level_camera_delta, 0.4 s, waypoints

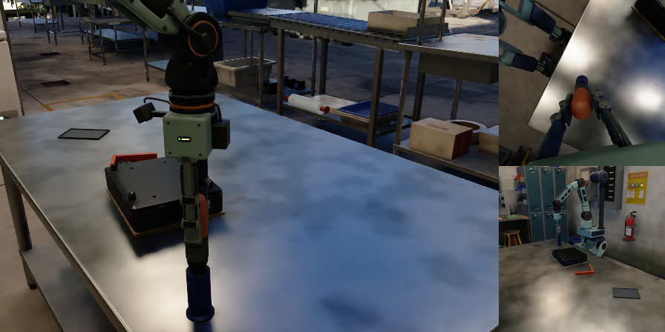R -84 360 642, -2 100 -1, 14 1 99, 37. Base. Camera 532, 0 38 92, 100 1 0

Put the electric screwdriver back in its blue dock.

R500497500500500500464 B500500500
